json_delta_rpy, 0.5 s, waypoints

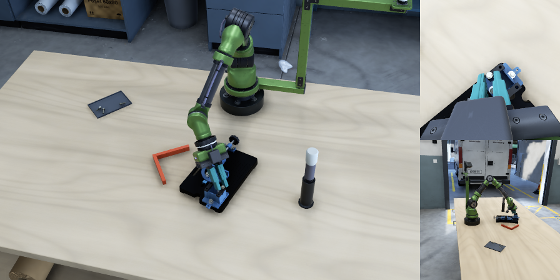R 490 41 77, 46 42 -78, 68 -73 1, 15. Camera 1487 334 1287, -68 -22 -70, -26 97 -5

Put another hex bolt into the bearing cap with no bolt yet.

{"arm": {"position": {"x": -15.3, "y": -18.5, "z": 26.7}, "rotation": {"roll": 0.3, "pitch": -0.1, "yaw": 0.0}, "grip": 0.23}}
